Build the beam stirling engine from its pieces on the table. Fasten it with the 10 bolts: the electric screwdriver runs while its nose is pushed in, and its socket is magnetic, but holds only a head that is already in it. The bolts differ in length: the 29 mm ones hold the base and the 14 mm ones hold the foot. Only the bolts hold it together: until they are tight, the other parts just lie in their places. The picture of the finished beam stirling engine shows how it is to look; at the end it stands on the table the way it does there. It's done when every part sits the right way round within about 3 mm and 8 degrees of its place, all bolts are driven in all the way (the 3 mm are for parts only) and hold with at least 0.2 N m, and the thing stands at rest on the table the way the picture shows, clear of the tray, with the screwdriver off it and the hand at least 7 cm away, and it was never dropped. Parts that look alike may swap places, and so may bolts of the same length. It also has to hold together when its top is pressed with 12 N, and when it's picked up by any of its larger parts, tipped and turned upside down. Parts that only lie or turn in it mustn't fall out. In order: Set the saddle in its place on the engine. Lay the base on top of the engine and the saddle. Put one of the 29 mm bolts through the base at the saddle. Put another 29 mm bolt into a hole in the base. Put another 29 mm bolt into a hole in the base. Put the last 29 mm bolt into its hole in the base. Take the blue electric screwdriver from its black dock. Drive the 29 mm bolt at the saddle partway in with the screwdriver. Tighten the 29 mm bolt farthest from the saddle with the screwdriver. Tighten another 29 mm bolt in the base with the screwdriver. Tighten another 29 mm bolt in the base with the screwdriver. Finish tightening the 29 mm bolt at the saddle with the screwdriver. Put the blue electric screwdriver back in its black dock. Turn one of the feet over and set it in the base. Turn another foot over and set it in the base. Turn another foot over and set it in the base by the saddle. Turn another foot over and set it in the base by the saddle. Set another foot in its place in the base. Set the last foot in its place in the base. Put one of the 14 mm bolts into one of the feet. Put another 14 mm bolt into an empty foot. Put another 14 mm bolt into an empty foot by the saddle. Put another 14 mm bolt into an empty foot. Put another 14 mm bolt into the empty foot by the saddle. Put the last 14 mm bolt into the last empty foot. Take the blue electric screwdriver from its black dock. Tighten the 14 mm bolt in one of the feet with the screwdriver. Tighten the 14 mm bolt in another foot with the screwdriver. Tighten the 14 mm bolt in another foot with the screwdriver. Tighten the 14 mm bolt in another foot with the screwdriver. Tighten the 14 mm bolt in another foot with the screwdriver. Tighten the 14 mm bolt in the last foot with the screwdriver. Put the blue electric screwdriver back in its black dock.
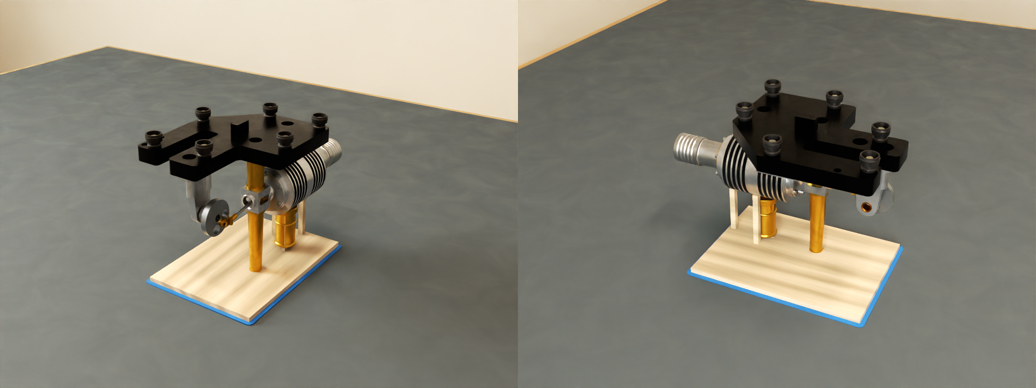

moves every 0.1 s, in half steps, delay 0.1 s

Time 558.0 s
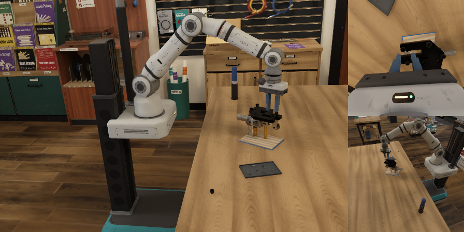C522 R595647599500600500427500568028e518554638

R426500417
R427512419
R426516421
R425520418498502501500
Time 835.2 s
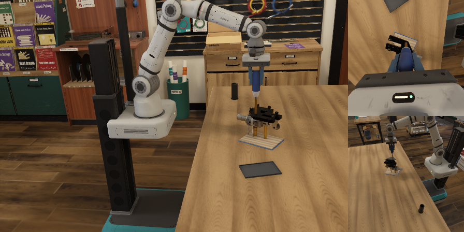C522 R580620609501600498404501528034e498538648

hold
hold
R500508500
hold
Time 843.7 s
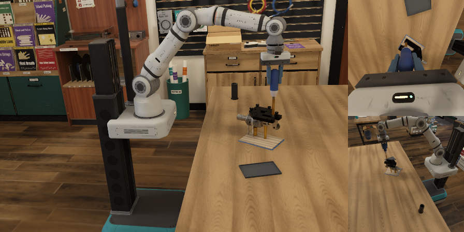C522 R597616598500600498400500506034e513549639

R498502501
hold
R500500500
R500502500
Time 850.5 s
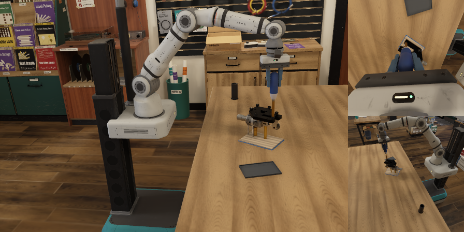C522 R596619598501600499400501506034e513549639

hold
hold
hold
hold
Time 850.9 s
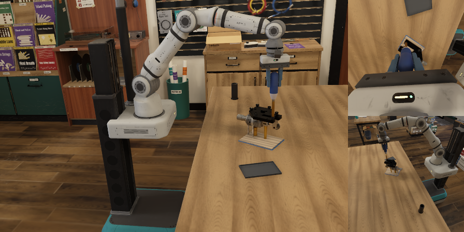C522 R596619598501600499400501506034e513549639

hold
hold
hold
hold
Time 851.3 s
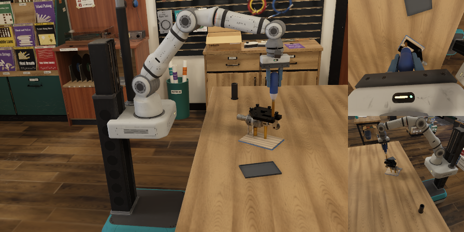C522 R596619598501600499400501506034e513549639

hold
hold
hold
hold
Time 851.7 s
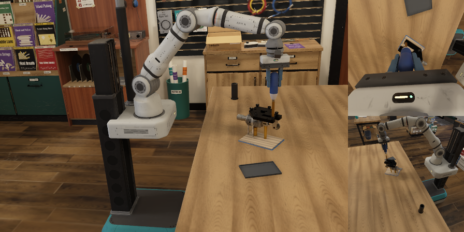C522 R596619598500600499400501506034e513549639

R501510497
hold
R500508500
R500508500
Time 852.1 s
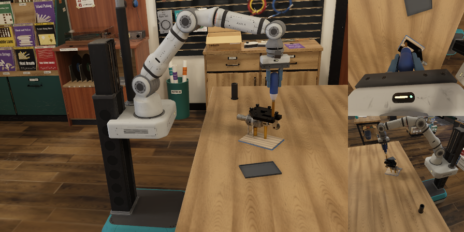C522 R596620598500600499400500506034e514550639

hold
hold
hold
hold
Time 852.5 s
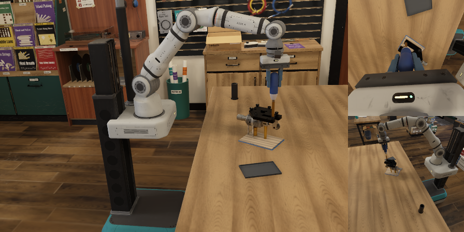C522 R596620598500600499400500506034e514550639

hold
R499510498
hold
hold
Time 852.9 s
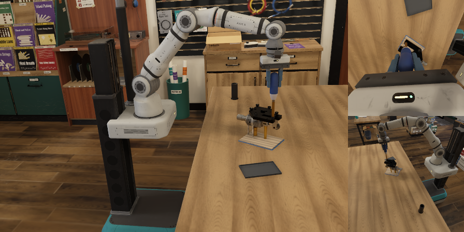C522 R596620598500600499400501506034e513550639

hold
hold
R500508500498502501500
hold
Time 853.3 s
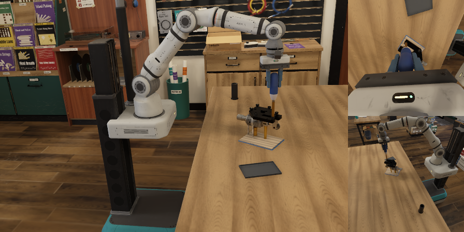C522 R596620598501600499400501505034e513549639

hold
hold
hold
hold
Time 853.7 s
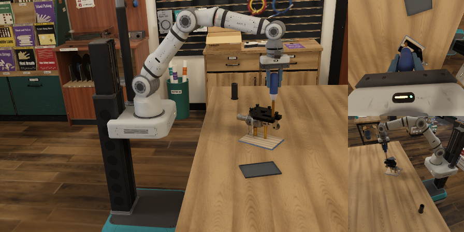C522 R596620598501600498400501506034e513549639

hold
hold
hold
hold
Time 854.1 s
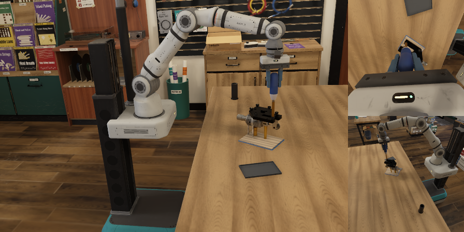C522 R596620598501600498400501506034e513549639

hold
R501502497
R501492497
R499486498
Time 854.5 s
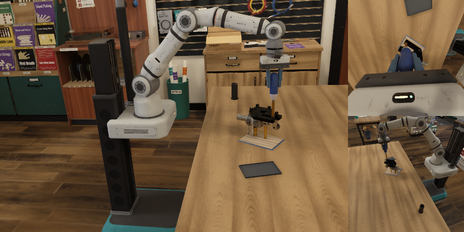C522 R596620598500600499400501506034e513549639

R499480498
R503470505
R509470513
R519480531
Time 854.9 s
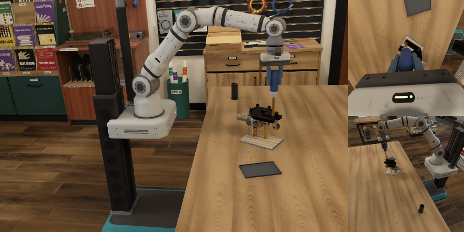C522 R597616598500600498400500506034e513549639

R526490545
R529496550
R525498543
R515502528
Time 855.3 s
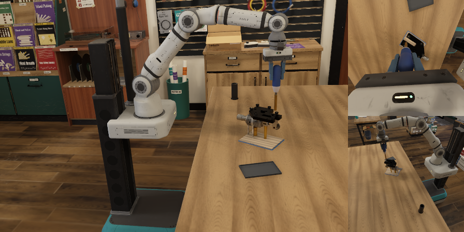C522 R602614605500600498400500506034e516550642

R508504516
R504504507
hold
hold
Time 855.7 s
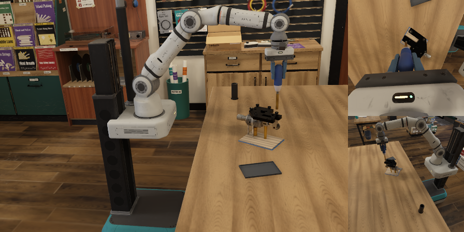C522 R604615610500600498400500506034e517551644

hold
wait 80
R496500497
R495502496
R495504496
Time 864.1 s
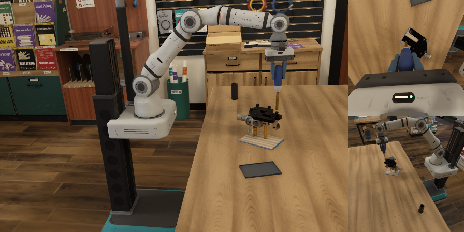C522 R604615609500600498400500506034e517551644

R498502496
R499500498
hold
hold
hold
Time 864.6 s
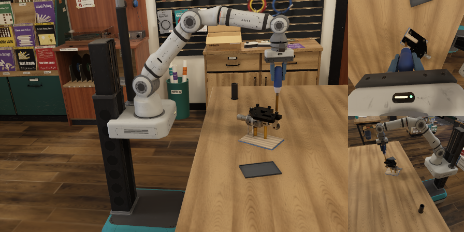C522 R603616609500600498400500506034e517551643

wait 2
R500498500
R500500500
hold
R498502501
hold
R500500500
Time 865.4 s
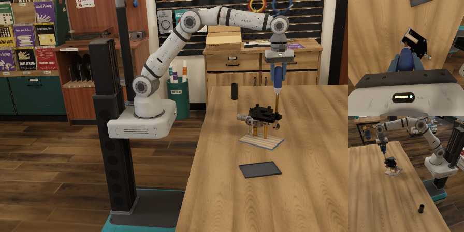C522 R603617609500600498400500506034e517551643

R500500500
hold
R498500501
R498500501
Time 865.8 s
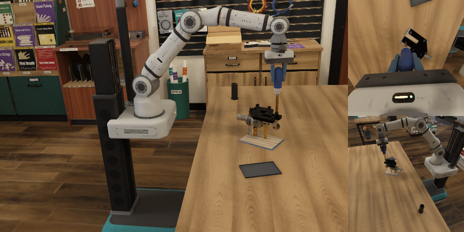C522 R604617609500600498400500506034e517551643

hold
hold
R499498498
hold
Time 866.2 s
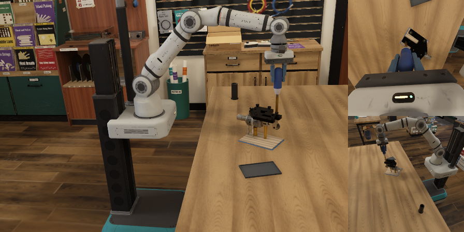C522 R604618609500600498400500506034e517551643

hold
hold
R498500501
R498504501
